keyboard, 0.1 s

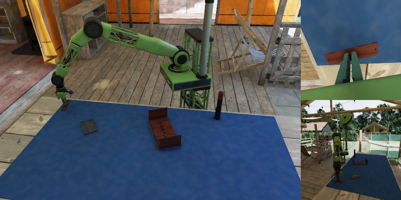R -707 1042 1512, 0 100 0, 2 0 -100, 7. Base. Camera 1097, -2 56 83, 100 3 0

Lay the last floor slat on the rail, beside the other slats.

> d1 r1 s1 x7
